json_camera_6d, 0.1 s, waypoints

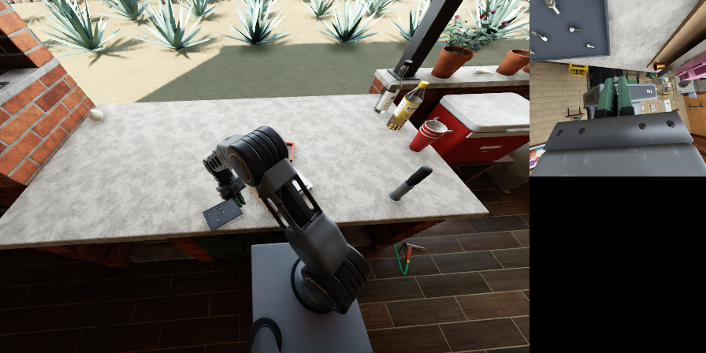R -99 107 719, 44 83 35, 73 -55 40, 6. Base. Head -4 54. Camera 716, 0 -59 -81
{"arm": {"position": [-0.099, 0.107, 0.719], "rotation": [-0.527, -0.074, 0.846, 0.728, -0.554, 0.405], "gripper": 0.006}, "base": [0.000, 0.000, 0.000], "head": [-0.069, 0.943]}

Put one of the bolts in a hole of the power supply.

{"arm": {"position": [-0.060, 0.092, 0.718], "rotation": [-0.366, -0.296, 0.882, 0.900, -0.352, 0.256], "gripper": 0.000}, "base": [0.000, 0.000, 0.000], "head": [-0.071, 0.943]}
